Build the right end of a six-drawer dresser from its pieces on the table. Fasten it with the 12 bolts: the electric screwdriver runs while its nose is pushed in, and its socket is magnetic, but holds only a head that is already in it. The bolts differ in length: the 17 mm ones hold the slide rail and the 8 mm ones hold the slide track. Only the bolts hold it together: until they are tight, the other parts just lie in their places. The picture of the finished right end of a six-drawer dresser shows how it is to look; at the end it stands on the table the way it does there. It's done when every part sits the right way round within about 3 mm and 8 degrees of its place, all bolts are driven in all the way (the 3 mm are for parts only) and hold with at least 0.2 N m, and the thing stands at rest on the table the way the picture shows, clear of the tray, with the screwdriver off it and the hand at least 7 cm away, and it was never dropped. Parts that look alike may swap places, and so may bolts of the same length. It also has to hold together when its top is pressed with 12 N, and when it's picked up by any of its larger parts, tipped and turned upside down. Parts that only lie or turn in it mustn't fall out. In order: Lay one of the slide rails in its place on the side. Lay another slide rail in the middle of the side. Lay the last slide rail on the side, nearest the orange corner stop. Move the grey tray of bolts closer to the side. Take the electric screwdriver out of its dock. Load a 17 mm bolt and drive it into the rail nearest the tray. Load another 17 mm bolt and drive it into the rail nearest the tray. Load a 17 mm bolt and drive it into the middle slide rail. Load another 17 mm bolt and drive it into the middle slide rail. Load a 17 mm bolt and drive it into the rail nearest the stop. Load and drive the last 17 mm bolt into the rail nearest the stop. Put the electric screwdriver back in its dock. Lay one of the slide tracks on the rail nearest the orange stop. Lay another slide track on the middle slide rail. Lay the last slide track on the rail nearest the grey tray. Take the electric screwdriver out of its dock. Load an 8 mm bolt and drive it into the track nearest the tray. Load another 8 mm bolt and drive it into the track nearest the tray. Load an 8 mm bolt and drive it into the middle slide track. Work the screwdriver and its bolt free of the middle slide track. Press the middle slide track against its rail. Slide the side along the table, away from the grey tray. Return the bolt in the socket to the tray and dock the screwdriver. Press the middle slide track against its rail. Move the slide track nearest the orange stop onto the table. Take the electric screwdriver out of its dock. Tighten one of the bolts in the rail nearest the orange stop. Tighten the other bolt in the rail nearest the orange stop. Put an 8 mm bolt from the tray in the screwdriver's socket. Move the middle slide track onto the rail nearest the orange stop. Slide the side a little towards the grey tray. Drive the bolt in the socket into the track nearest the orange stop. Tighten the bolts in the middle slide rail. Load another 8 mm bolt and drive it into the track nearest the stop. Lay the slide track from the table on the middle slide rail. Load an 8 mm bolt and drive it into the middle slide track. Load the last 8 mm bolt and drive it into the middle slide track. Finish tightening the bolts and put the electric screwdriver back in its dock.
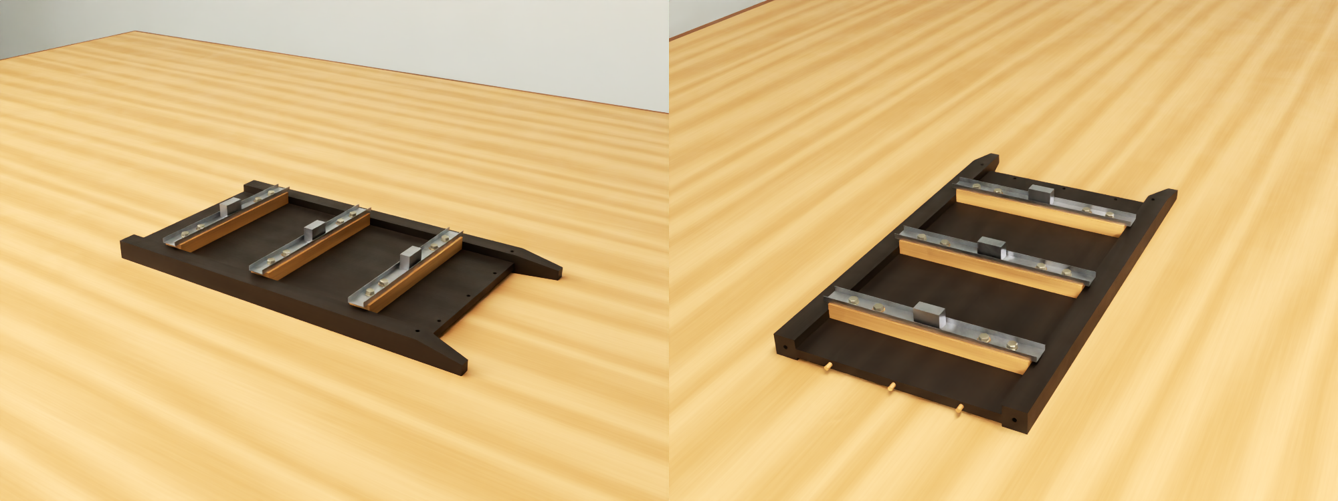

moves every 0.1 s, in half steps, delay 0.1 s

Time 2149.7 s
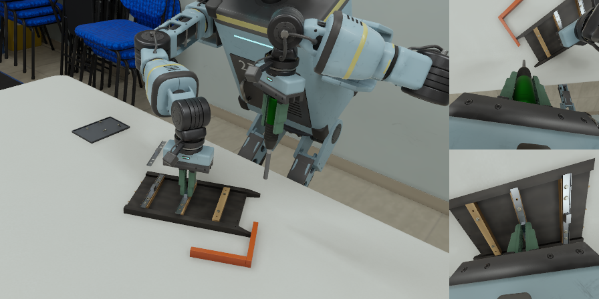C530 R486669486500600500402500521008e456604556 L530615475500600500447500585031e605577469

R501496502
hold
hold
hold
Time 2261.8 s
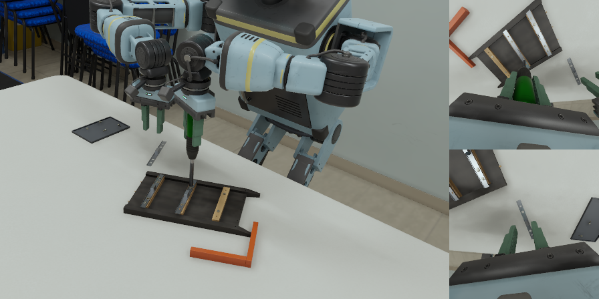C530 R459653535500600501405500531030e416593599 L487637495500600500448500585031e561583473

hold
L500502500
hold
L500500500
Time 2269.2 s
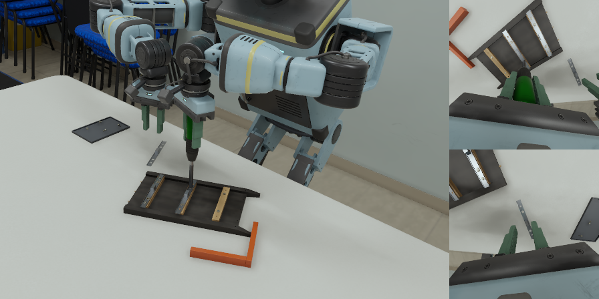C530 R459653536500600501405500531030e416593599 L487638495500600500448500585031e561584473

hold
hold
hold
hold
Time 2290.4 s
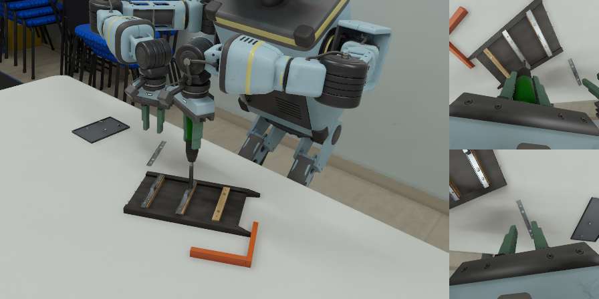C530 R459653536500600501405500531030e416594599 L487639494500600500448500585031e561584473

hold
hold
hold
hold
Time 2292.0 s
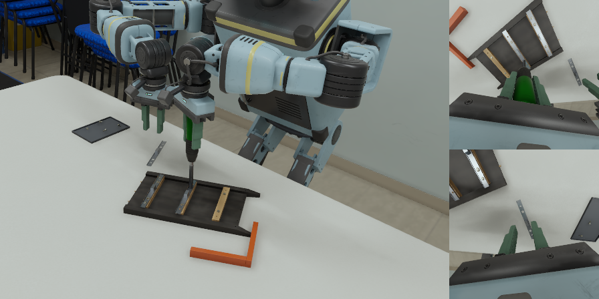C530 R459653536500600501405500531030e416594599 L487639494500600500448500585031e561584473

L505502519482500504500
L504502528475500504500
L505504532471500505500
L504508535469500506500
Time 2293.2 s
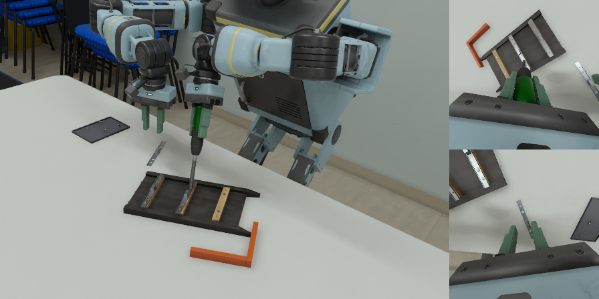C530 R459653535500600501405500531030e416594599 L490641509492588454446535577031e548575482

L502474493506500501500
L510476484510500497500
L520482474518500496500
L534480463526500495500
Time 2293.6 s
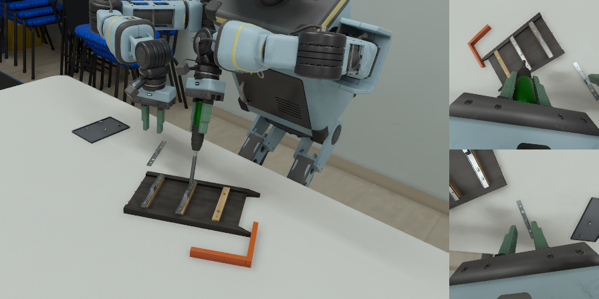C530 R459653536500600501405500531030e416594599 L491637508492590458447532578031e551573480

L547478453532500492500
L551474445537500492500
L549474446538500493500
L543480451533500494500e574514480
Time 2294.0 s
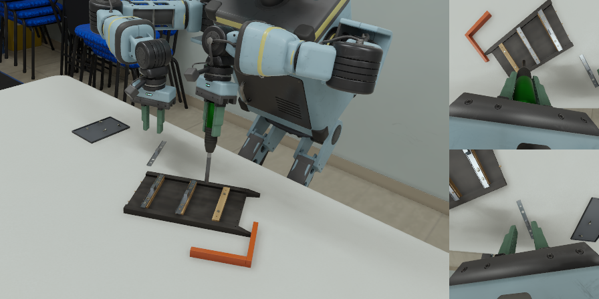C530 R459653535500600501405500531030e416594599 L500633498496598480448515584031e569576471

L535492460526500495500
L518510478515500496500
L505520493
L500516500
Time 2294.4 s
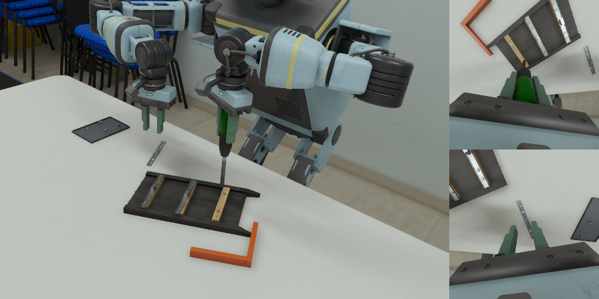C530 R459653535500600501405500531030e416594599 L507631490500600500448500585031e581580468

hold
hold
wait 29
L501500502
L508504504
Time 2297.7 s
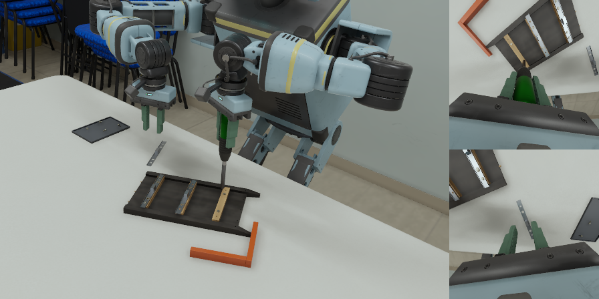C530 R459653535500600501405500531030e416594599 L507633490500600500448500585031e581581468

L512508503
L511510501
L504508499
L500506500
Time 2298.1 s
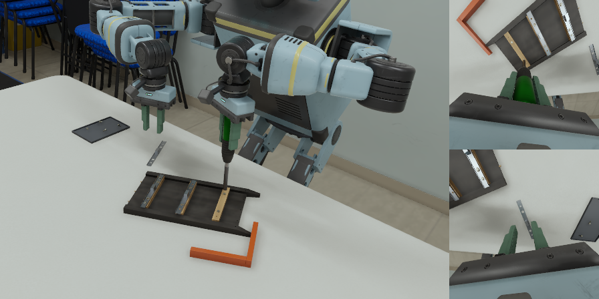C530 R459653535500600501405500531030e416594599 L509635490500600500448500585031e582582468

hold
L501502502
hold
hold
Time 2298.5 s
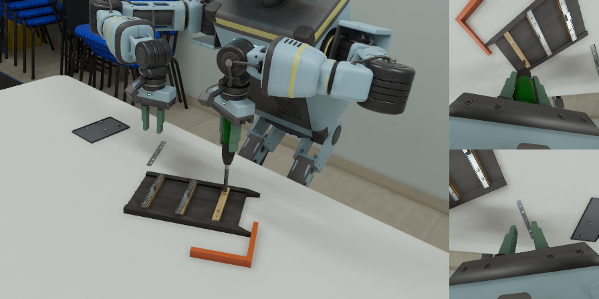C530 R459653536500600501405500531030e416594599 L509636490500600499448501585031e582583467

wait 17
L498500501
L496502501
hold
L499502498
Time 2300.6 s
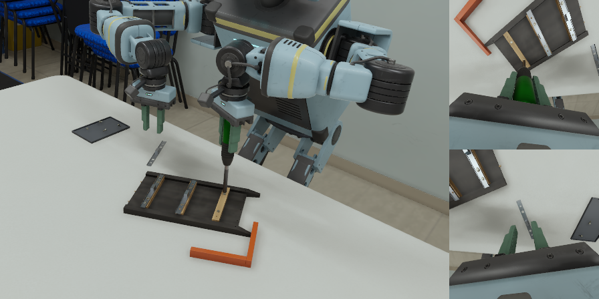C530 R459653536500600501405500531030e416594599 L508637490500600500448501585031e582583467

L500502500
hold
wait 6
L500500500
hold
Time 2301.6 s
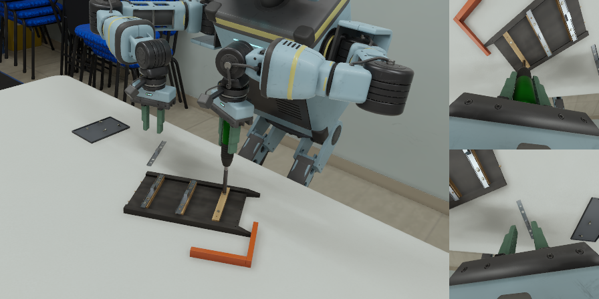C530 R459653535500600501405500531030e416594599 L508637490500600500448500585031e582583467

L500502500
L500504500
hold
L500504500
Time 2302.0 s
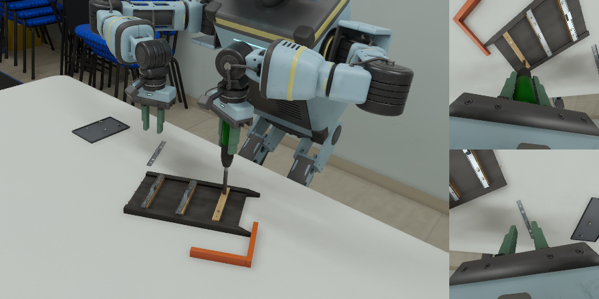C530 R459653536500600501405500531030e416594599 L508638490500600499448501585031e582584467

hold
L500506500
hold
hold
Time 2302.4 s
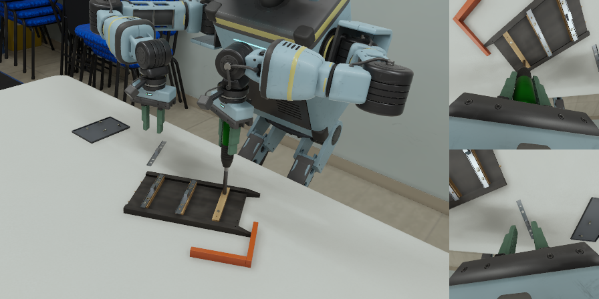C530 R459653536500600501405500531030e416594599 L508638490500600499448501585031e582584467

hold
hold
hold
hold
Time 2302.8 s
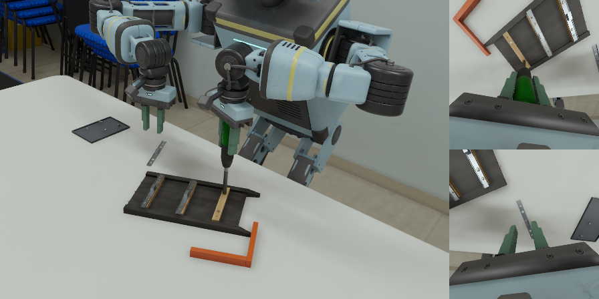C530 R459653536500600501405500531030e416594599 L508638490500600499448501585031e582584467

hold
hold
hold
hold
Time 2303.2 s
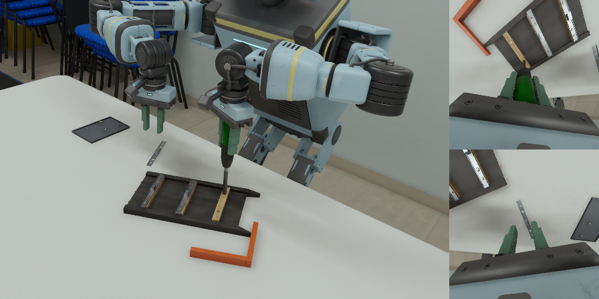C530 R459653536500600501405500531030e416594599 L508638490500600499448501585031e582584467

hold
hold
hold
hold
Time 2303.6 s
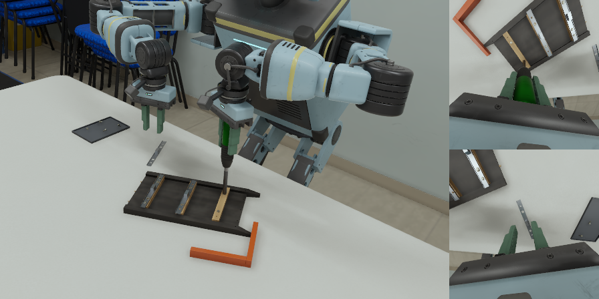C530 R459653536500600501405500531030e416594599 L508638490500600499448501585031e582584467

hold
hold
hold
hold
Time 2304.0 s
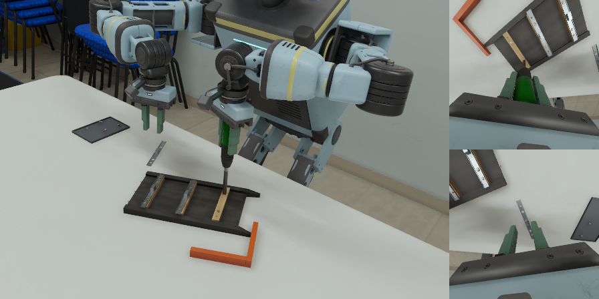C530 R459653536500600501405500531030e416594599 L508638490500600499448501585031e582584467

hold
hold
hold
hold
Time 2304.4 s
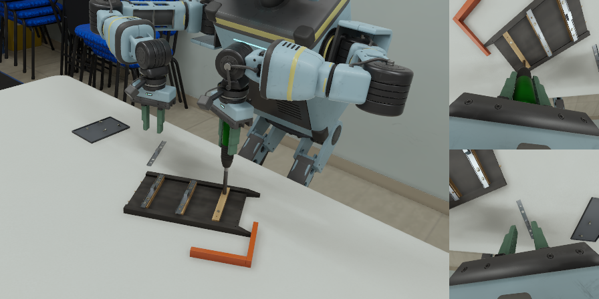C530 R459653536500600501405500531030e416594599 L508638490500600499448501585031e582584467

hold
hold
hold
hold
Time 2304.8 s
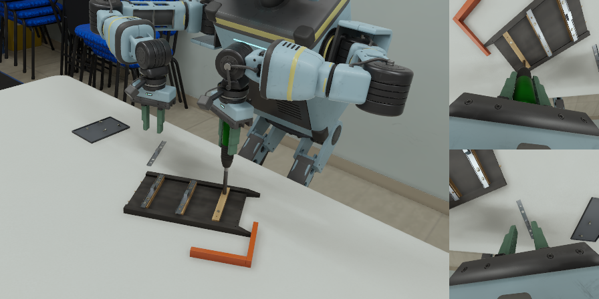C530 R459653536500600501405500531030e416594599 L508638490500600499448501585031e582584467

hold
hold
hold
hold
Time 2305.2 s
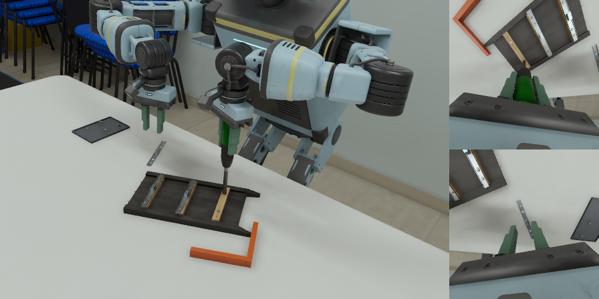C530 R459653536500600501405500531030e416594599 L508638490500600499448501585031e582584467

hold
hold
hold
hold
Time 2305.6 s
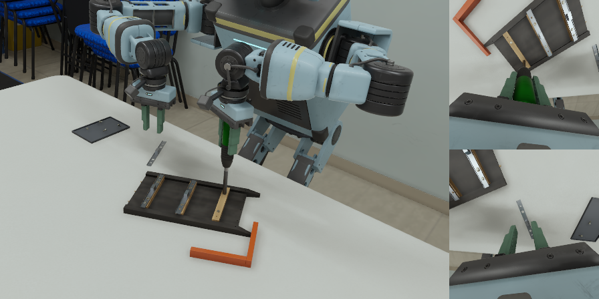C530 R459653536500600501405500531030e416594599 L508638490500600499448501585031e582584467

hold
hold
hold
hold
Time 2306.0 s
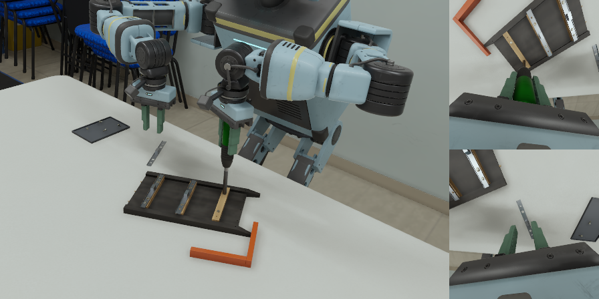C530 R459653536500600501405500531030e416594599 L508638490500600499448501585031e582584467

hold
hold
hold
hold
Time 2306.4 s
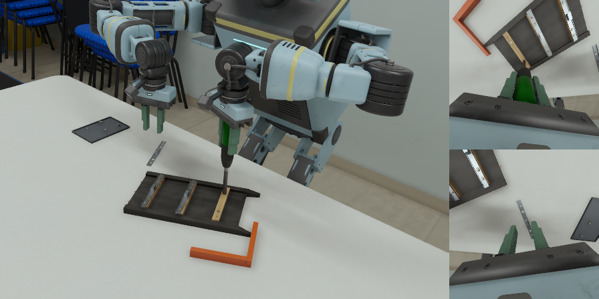C530 R459653536500600501405500531030e416594599 L508638490500600499448501585031e582584467

hold
hold
hold
L500504500
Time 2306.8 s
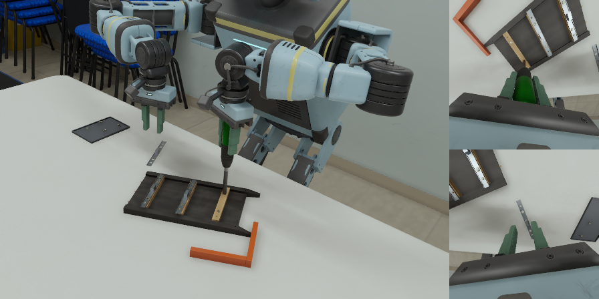C530 R459653536500600501405500531030e416594599 L508638490500600499448501585031e582584467

L500502500
hold
L500502500
hold
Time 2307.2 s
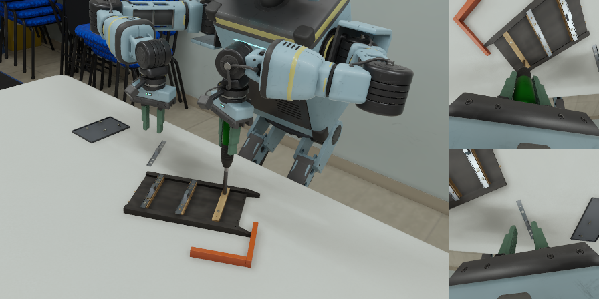C530 R459653536500600501405500531030e416594599 L508638490500600499448501585031e582584467

hold
hold
hold
hold
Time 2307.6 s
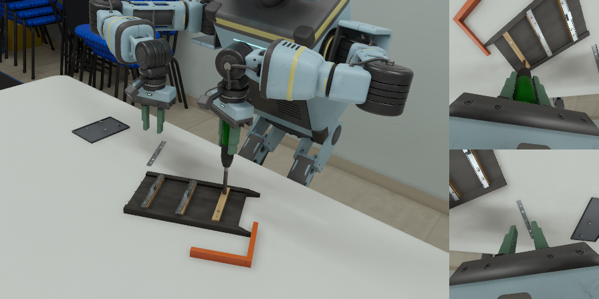C530 R459653536500600501405500531030e416594599 L508638490500600499448501585031e582584467

hold
hold
hold
hold
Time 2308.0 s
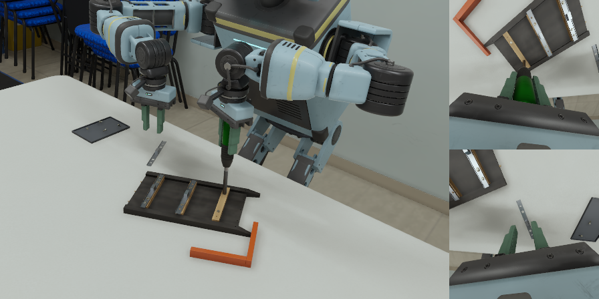C530 R459653536500600501405500531030e416594599 L508638490500600499448501585031e582584467

hold
hold
hold
hold
